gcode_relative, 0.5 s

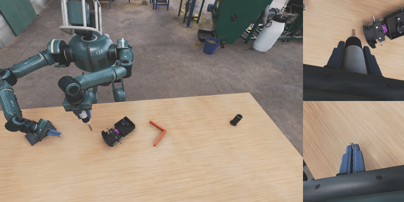R 521 -204 52, -9 59 -81, 78 -47 -42, 2. L 548 0 246, 0 0 -100, 1 100 0, 37. Base. Camera 1007 230 863, -64 15 -75, 16 99 6

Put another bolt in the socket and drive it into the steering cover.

T1 G91 G1 X10.4 Y57.8 Z9.4 A13.6 B-9.2 C9.6 S0.3
T2 G91 G1 X0.0 Y0.0 Z0.0 A0.0 B0.0 C0.0 S0.0
